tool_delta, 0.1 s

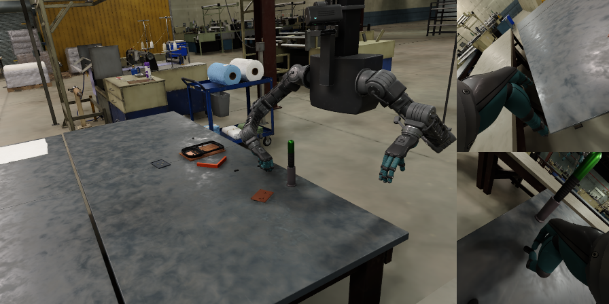R 143 754 1626, 3 100 -4, 59 -5 -81, 1, tips 18 35 106, 19 56 108, 6 45 63, -10 43 56. L 540 546 1095, 0 100 0, 83 0 55, 96, tips 15 12 123, 21 -106 124, 4 -106 125, -13 -107 122. Base. Camera 772, -3 36 93, 100 8 0

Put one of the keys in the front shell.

R500500496500500500499t501504497i500496498m500500500r500500500
